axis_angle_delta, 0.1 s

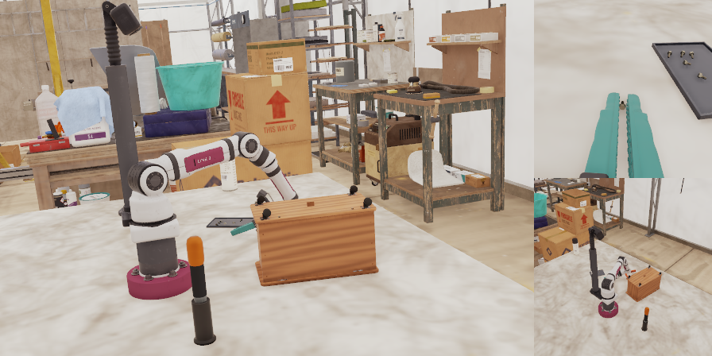R 270 322 13, -69 62 -38, 67 74 0, 6. Camera -60 -1504 608, 23 95 -22, 96 -25 -8

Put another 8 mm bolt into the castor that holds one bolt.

position: 0.0 0.0 0.3; gripper: 0.0
